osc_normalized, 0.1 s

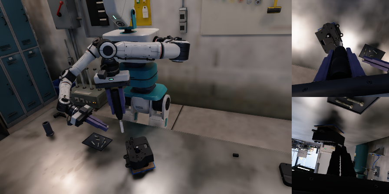R 486 38 118, -9 89 -44, -99 -13 -6, 4. L 541 185 290, 1 1 -100, 43 -90 0, 32. Base. Camera 1065 596 703, -77 -41 -48, -42 90 -9

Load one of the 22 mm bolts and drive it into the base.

[-0.005, 0.101, 0.012, 0.147, 0.032, -0.035, 0.92, -0.077, -0.096, -0.015, 0.000, 0.000, 0.000, 1.00, 0.000, 0.000, 0.000]
